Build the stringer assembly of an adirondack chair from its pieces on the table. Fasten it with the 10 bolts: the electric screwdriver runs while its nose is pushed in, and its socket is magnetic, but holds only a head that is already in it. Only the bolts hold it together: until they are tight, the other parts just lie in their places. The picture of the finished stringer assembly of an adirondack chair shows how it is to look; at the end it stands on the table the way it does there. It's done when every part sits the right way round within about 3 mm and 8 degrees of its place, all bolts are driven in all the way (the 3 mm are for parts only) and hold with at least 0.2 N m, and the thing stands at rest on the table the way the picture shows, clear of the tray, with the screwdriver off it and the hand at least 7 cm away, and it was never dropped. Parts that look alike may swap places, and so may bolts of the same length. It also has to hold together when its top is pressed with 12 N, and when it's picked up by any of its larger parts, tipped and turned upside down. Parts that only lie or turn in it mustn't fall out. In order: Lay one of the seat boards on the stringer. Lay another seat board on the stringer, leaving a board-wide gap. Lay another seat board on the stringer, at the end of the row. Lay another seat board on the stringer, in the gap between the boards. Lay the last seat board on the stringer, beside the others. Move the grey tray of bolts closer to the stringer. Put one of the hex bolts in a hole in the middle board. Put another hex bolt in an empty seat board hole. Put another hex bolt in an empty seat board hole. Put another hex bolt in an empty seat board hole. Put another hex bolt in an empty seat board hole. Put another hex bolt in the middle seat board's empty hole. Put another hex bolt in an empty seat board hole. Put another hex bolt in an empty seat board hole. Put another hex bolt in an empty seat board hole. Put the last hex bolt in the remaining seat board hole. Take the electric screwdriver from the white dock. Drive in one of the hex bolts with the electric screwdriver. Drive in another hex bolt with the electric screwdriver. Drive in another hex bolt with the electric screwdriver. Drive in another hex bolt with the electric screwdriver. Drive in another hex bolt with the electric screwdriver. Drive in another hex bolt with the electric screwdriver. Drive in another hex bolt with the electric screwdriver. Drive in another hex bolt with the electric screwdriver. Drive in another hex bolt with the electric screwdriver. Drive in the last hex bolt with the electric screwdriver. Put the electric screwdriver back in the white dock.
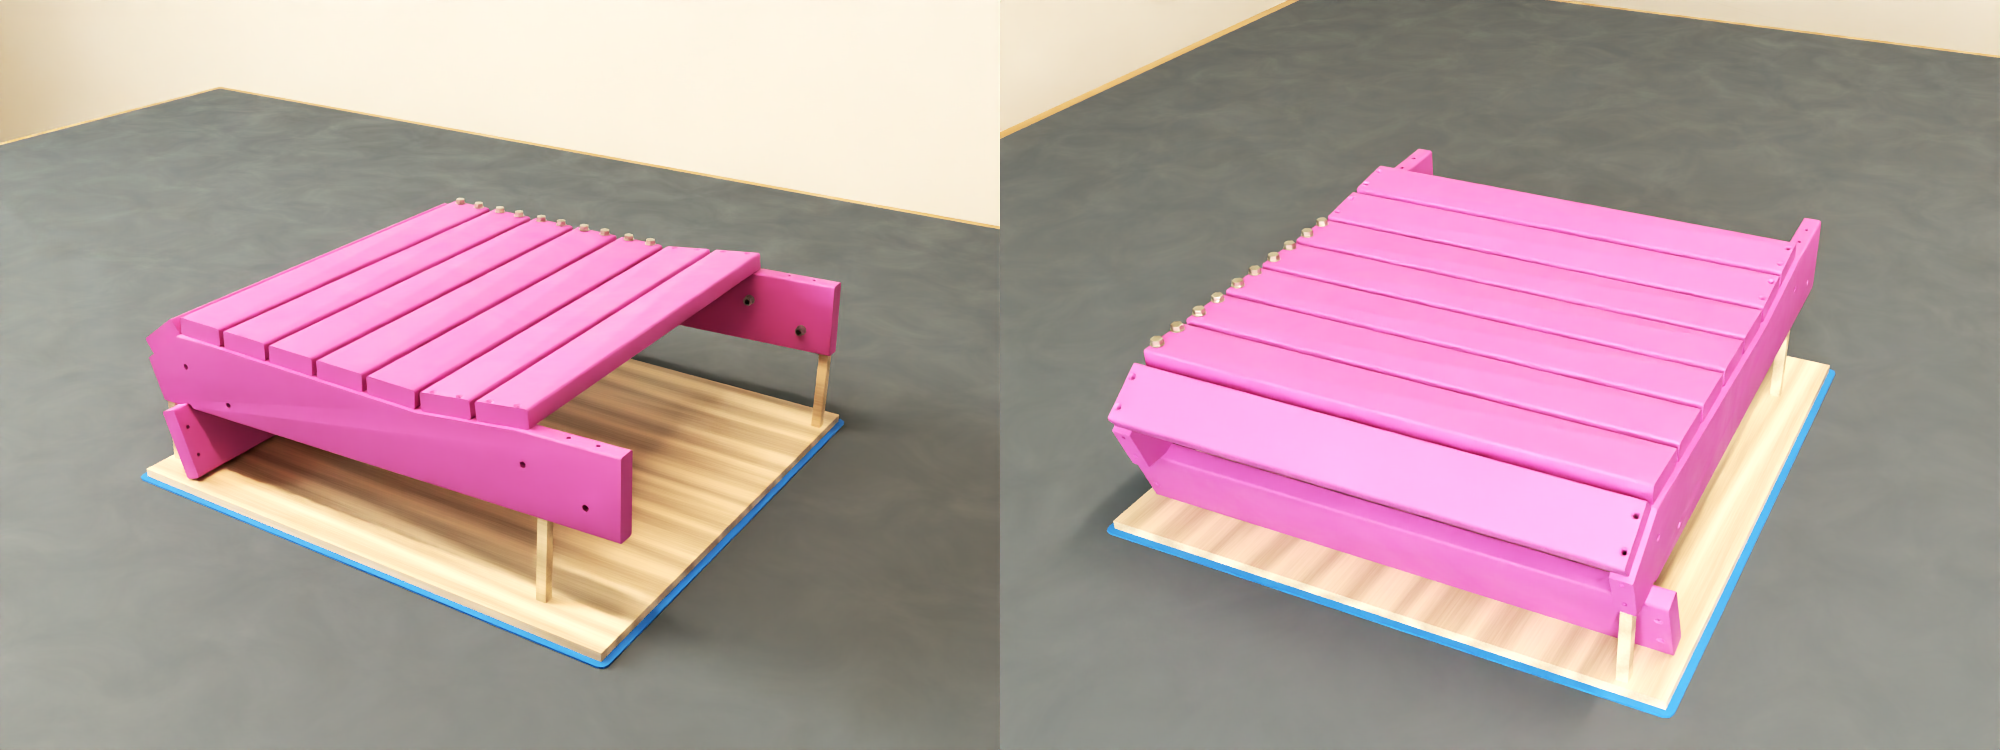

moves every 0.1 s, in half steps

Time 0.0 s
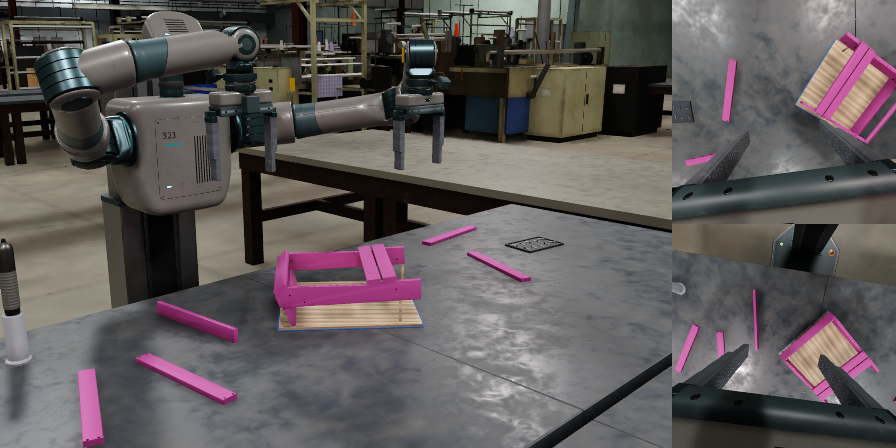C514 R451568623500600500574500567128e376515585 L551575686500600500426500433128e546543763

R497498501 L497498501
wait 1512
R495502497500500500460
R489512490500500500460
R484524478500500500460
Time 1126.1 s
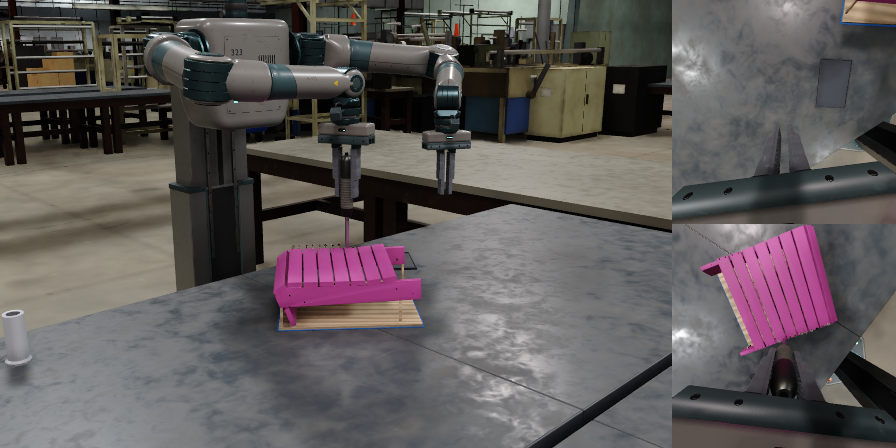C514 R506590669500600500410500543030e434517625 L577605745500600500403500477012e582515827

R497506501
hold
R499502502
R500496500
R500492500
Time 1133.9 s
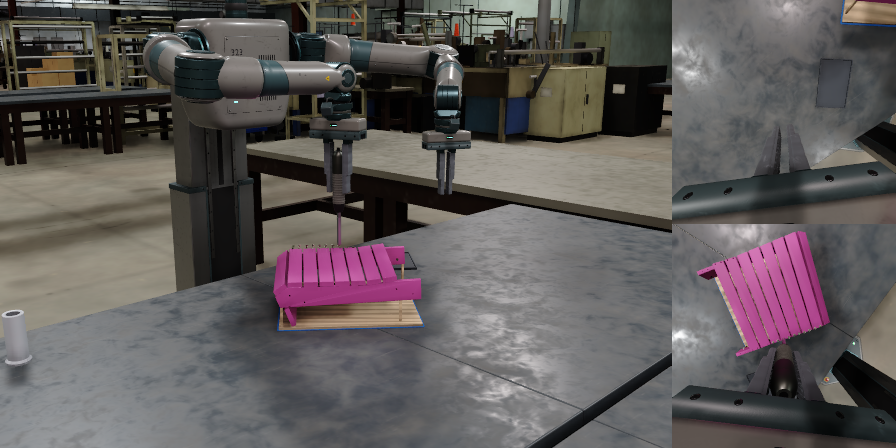C514 R501587669500600500410500543030e430516623 L577605745500600500403500477012e582515828

hold
R498500499
hold
hold
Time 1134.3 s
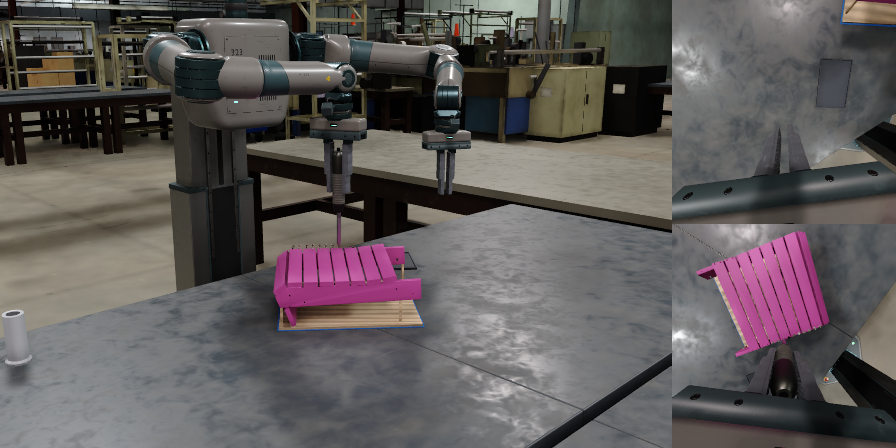C514 R501587669500600500410500543030e430516623 L577605745500600500403500477012e582515827

hold
hold
hold
hold
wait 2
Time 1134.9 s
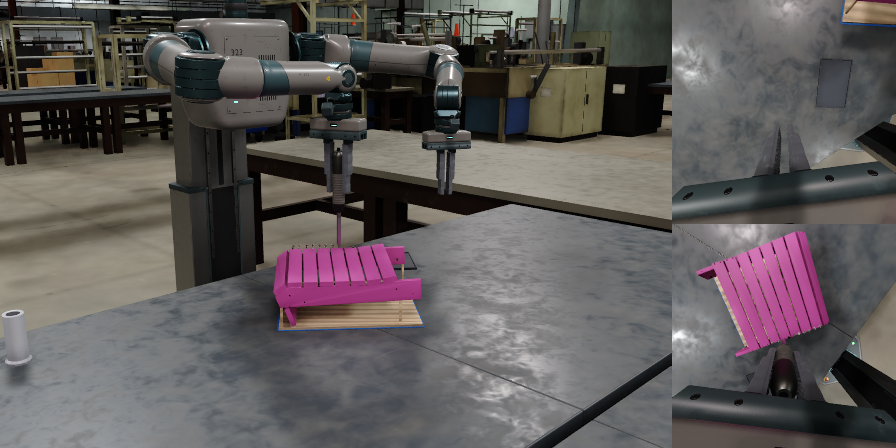C514 R501587669500600500410499543030e430516623 L577605745500600500403500477012e582515827

hold
hold
hold
hold
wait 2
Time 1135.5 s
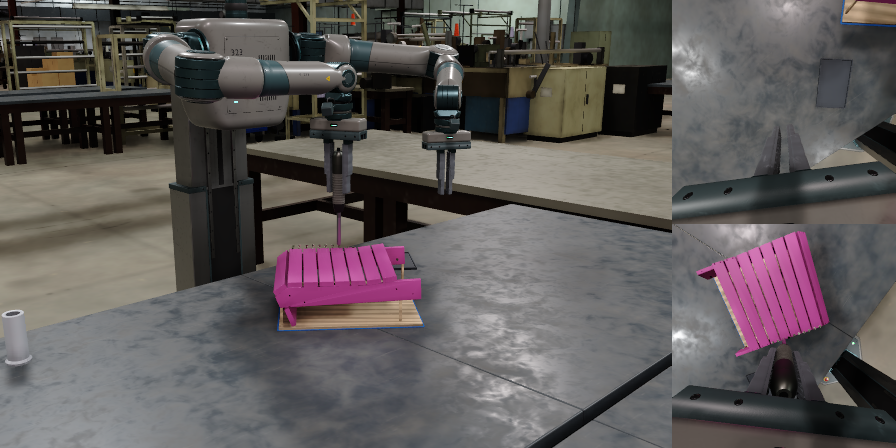C514 R501587669500600500410499543030e430516623 L577605745500600500403500477012e582515827

hold
hold
hold
hold
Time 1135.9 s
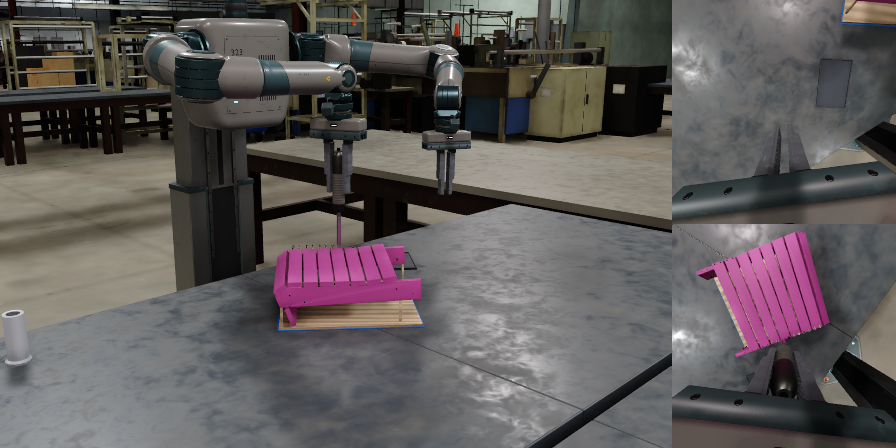C514 R501587669500600500410500543030e430516623 L577605745500600500403500477012e582515827

hold
hold
hold
hold
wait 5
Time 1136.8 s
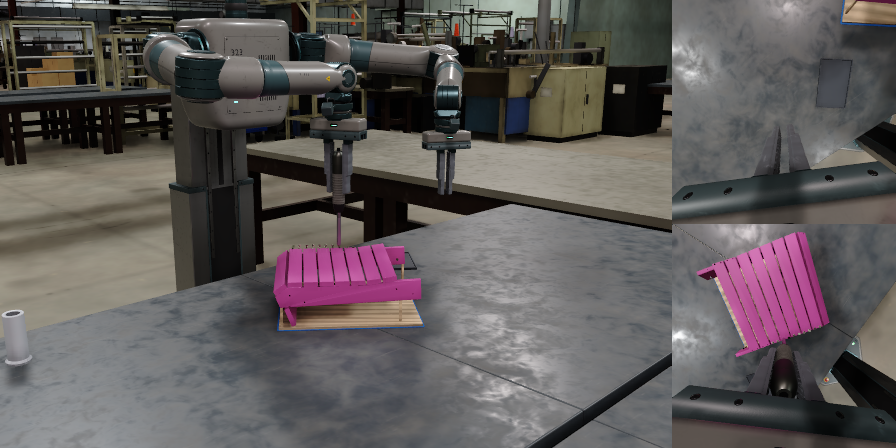C514 R501587669500600500410500543030e430516623 L577605745500600500403500477012e582515827

hold
hold
hold
hold
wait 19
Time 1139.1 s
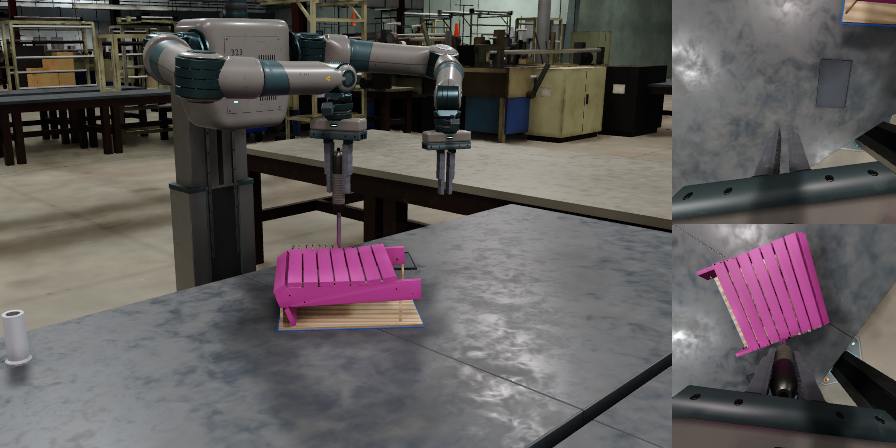C514 R501587669500600500410500543030e430516623 L577605745500600500403500477012e582515827

hold
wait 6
R499500502
hold
R501500503
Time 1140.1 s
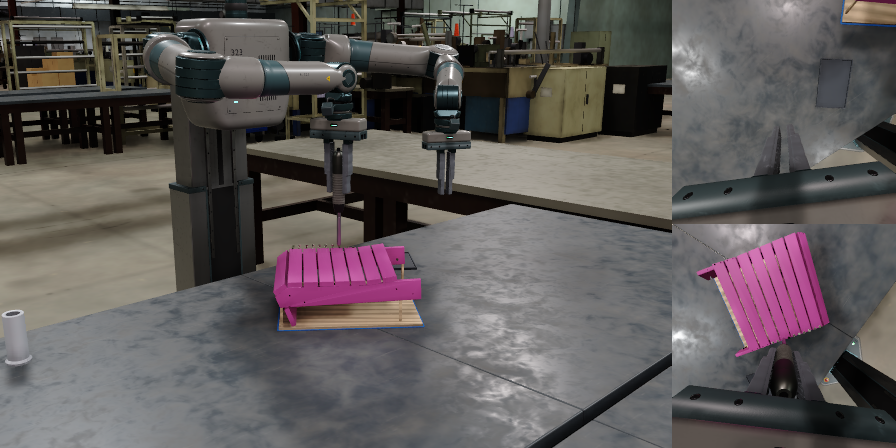C514 R501587669499600500410500543030e430516623 L577605745500600500403500477012e582515827

hold
hold
hold
hold
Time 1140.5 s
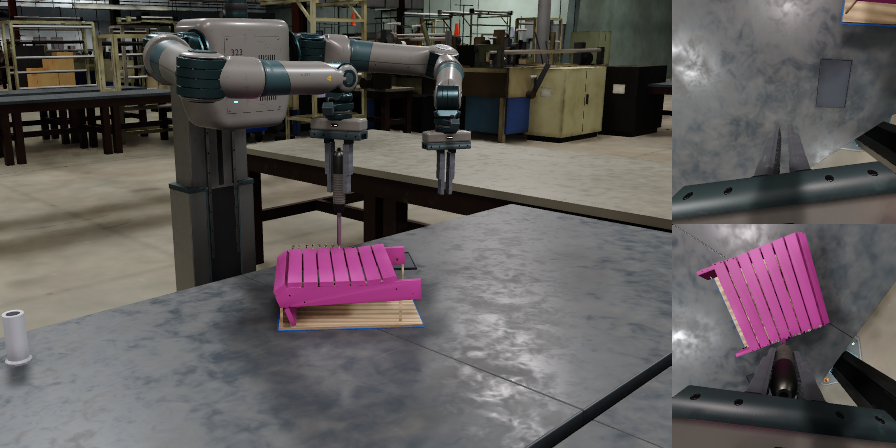C514 R501587669499600500410499543030e430516624 L577605745500600500403500477012e582515827

hold
hold
hold
hold
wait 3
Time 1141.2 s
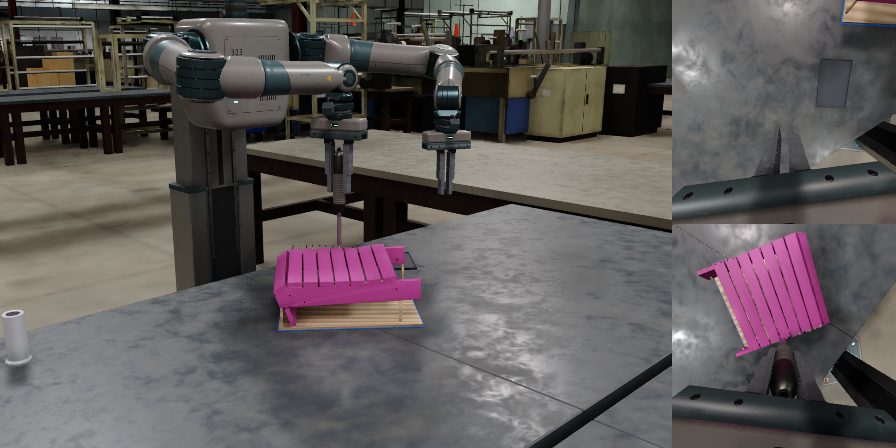C514 R501587669499600500410500543030e430516624 L577605745500600500403500477012e582515827

hold
hold
hold
hold
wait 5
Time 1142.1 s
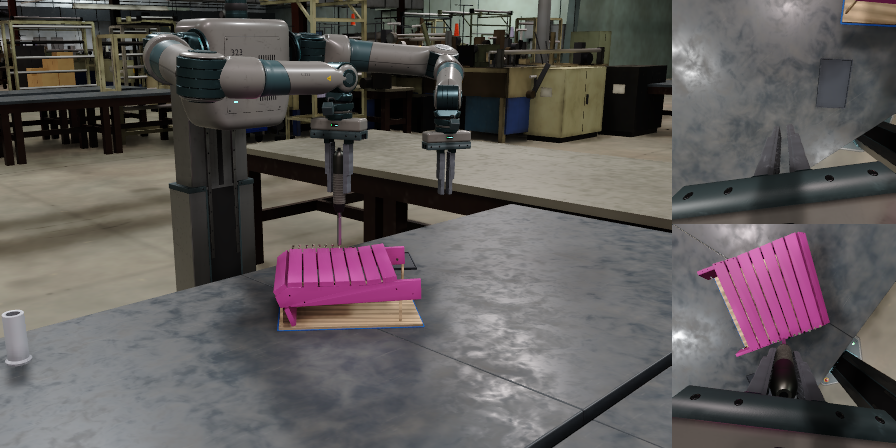C514 R501587669499600500410500543030e430516624 L577605745500600500403500477012e582515827

hold
hold
hold
hold
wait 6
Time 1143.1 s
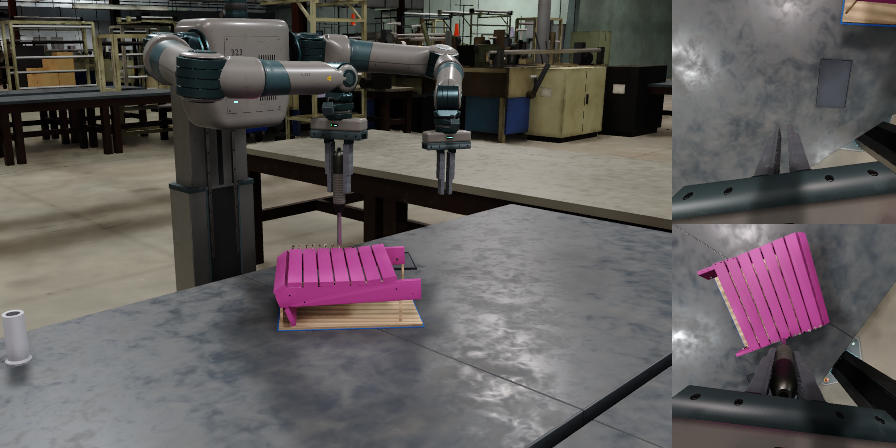C514 R502587669499600500410500543030e430516624 L577605745500600500403500477012e582515827

hold
hold
hold
hold
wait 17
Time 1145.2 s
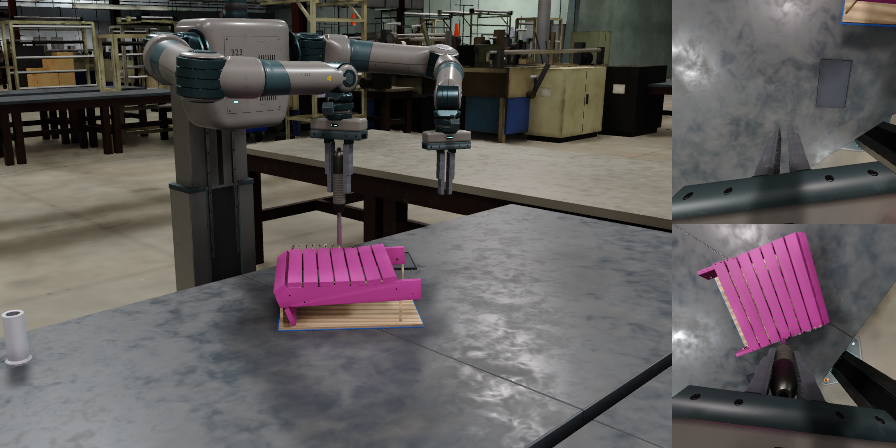C514 R502587669499600500410500543030e430516624 L577605745500600500403500477012e582515827

hold
hold
hold
hold
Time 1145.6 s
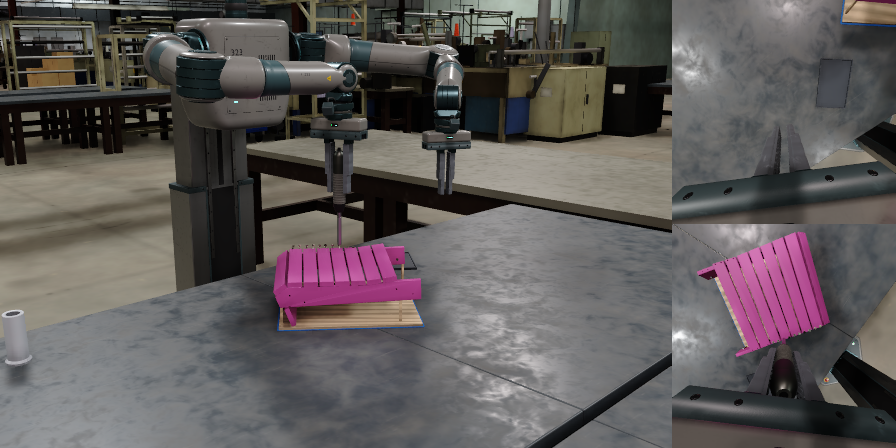C514 R502587669499600500410500543030e430516624 L577605745500600500403500477012e582515827

hold
hold
hold
hold
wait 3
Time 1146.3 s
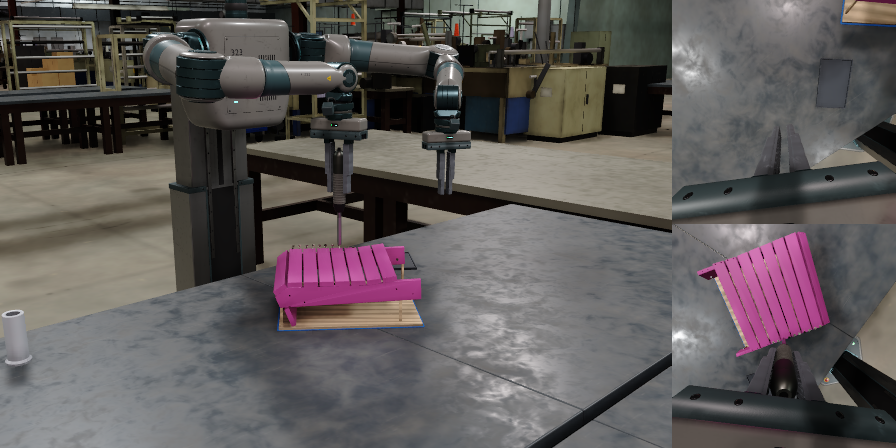C514 R502587669499600500410500543030e430516624 L577605745500600500403500477012e582515827

hold
hold
R497498501
hold
R498500499
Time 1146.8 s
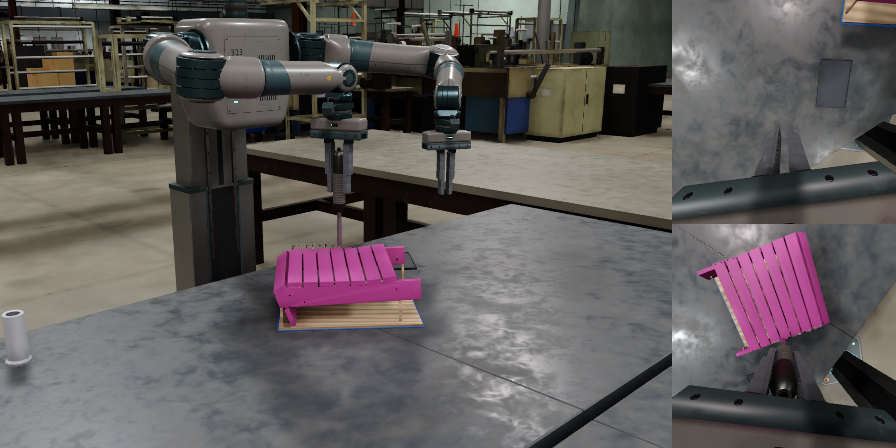C514 R502587669500600500410500543030e430516623 L577605745500600500403500477012e582515827

R500500500
hold
R501502503
hold
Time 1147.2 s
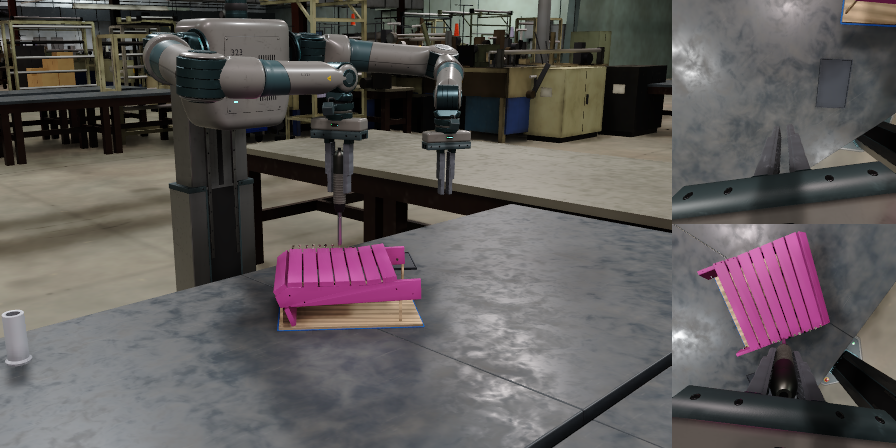C514 R502587669500600500410500543030e430516624 L577605745500600500403500477012e582515827

R498502504
R496502503
R496502500
hold
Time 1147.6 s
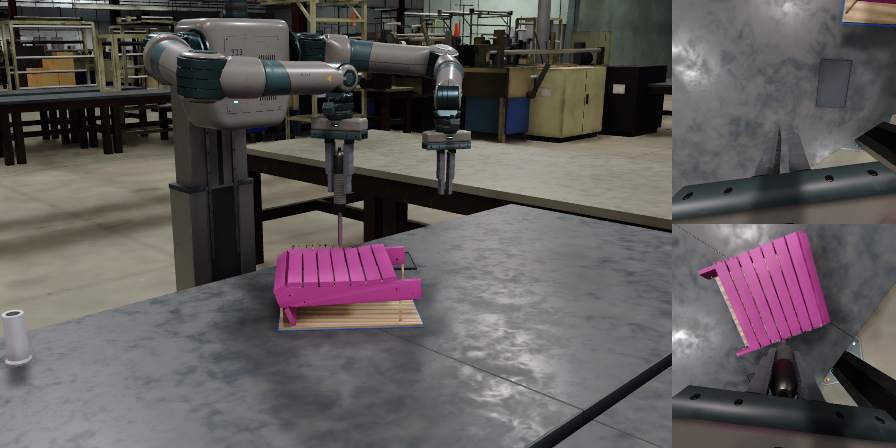C514 R502587669500600500410500543030e431516624 L577605745500600500403500477012e582515827

hold
R498504499
R500506500
R500510500
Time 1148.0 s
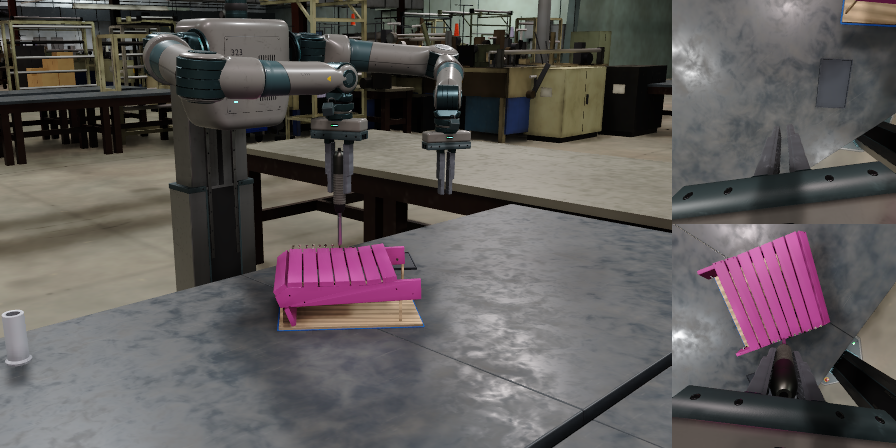C514 R502587669500600500410500543030e430516624 L577605745500600500403500477012e582515827

hold
hold
hold
R497508501
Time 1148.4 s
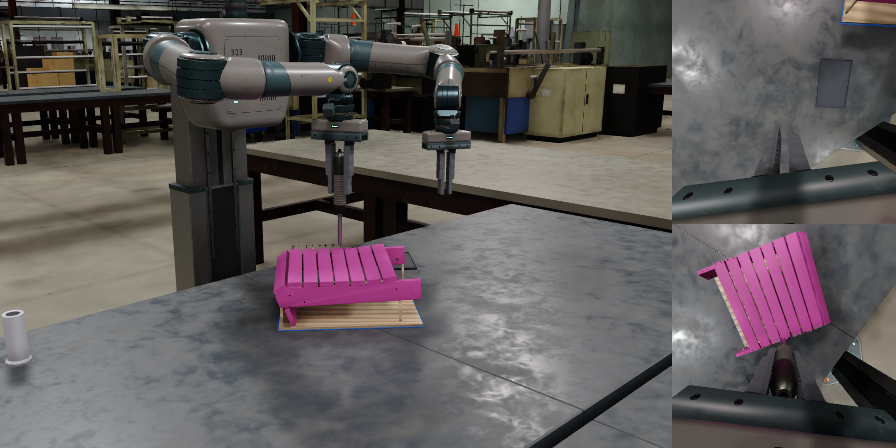C514 R502588669499600500410500543030e431516624 L577605745500600500403500477012e582515827

hold
R493508501
hold
R493506501
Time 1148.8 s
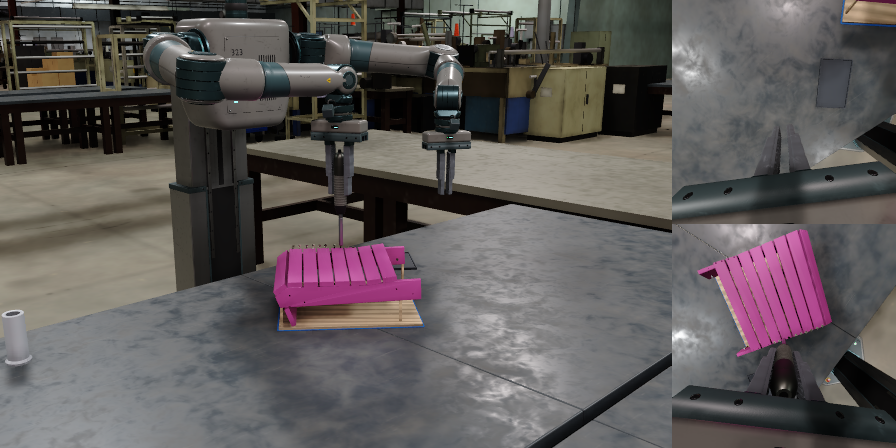C514 R502588669500600500410500543030e430516624 L577605745500600500403500477012e582515827

hold
R496506500
hold
hold
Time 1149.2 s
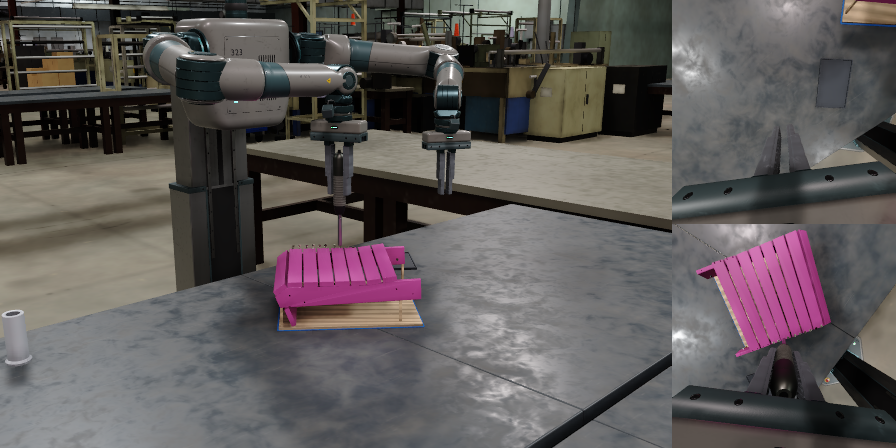C514 R502588669500600500410500543030e430517624 L577605745500600500403500477012e582515827

hold
hold
hold
hold
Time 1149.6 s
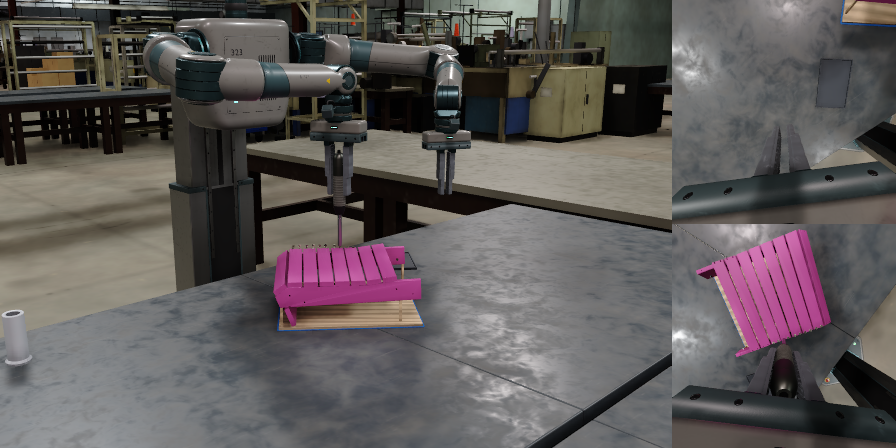C514 R502589669500600500410500543030e430517623 L577605745500600500403500477012e582515827

hold
R498506499
hold
R497506501
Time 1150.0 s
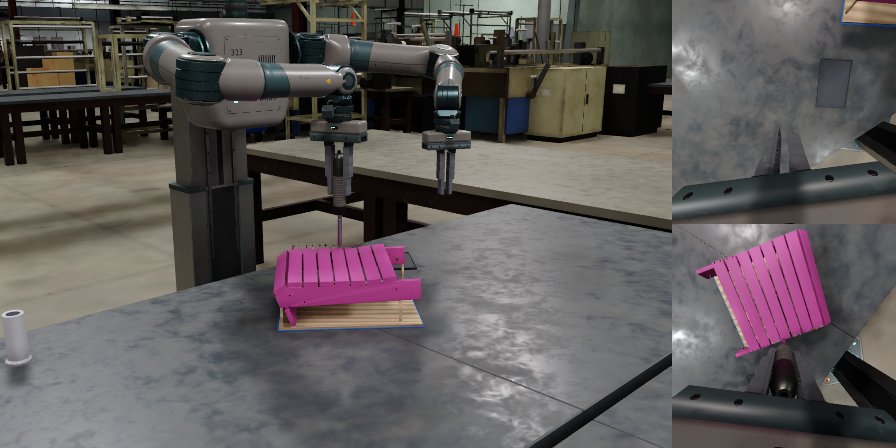C514 R502589669500600500410500543030e430517624 L577605745500600500403500477012e582515827

hold
R495506502
hold
hold
